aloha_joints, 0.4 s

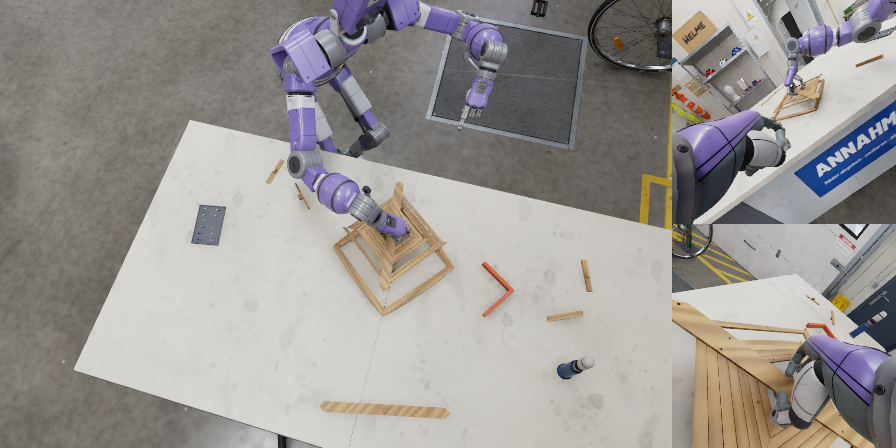R joints 81 33 -21 74 60 -82 -32, 637 -259 63, -2 -2 -100, 74 68 -3, 15, tips 18 26 107, 17 67 107, 7 45 63, -10 44 55. L joints 68 54 -16 114 88 -76 -21, 501 192 163, 11 -18 -98, -52 83 -21, 0, tips 32 -78 95, 29 -110 122, 6 -40 64, -10 -38 59. Torso joints 328. Base. Camera 1085 -780 1689, -33 22 -92, 62 78 -3
[1.179, 0.940, -0.287, 1.990, 1.531, -1.318, -0.362, 0.00, 0.032, -0.078, 0.095, 0.029, -0.110, 0.122, 0.006, -0.040, 0.064, -0.010, -0.038, 0.059, 1.406, 0.580, -0.359, 1.285, 1.048, -1.435, -0.564, 0.16, 0.018, 0.026, 0.107, 0.017, 0.067, 0.107, 0.007, 0.045, 0.063, -0.010, 0.044, 0.055, 0.328, 0.000, 0.000, 0.000]

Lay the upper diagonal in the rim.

[1.175, 0.943, -0.283, 1.998, 1.531, -1.316, -0.359, 0.00, 0.032, -0.078, 0.095, 0.029, -0.109, 0.122, 0.006, -0.040, 0.064, -0.010, -0.038, 0.059, 1.402, 0.585, -0.356, 1.295, 1.050, -1.437, -0.560, 0.00, 0.018, 0.034, 0.104, 0.018, 0.060, 0.104, 0.006, 0.045, 0.063, -0.010, 0.043, 0.056, 0.328, 0.035, 0.013, -0.012]
